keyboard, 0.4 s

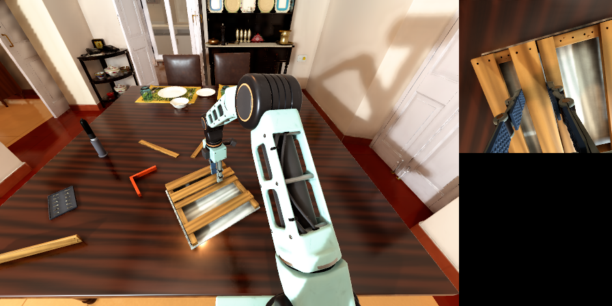R -60 616 560, 1 100 0, 54 0 -84, 43. Base. Camera 690, 0 66 75, 100 0 0

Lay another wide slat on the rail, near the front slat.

> f6 x9
